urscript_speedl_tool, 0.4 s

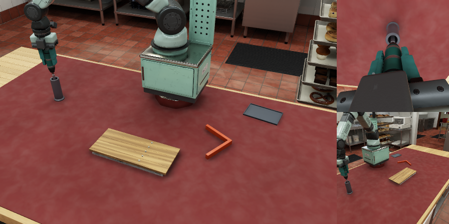R -517 616 1233, 1 100 0, -100 1 5, 32. Camera 811, 0 59 81, 100 1 0

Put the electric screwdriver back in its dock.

speedl(in_tool([0.001, 0.002, 0.075, 0.00, 0.00, 0.00]), a=5)
rq_move(254)
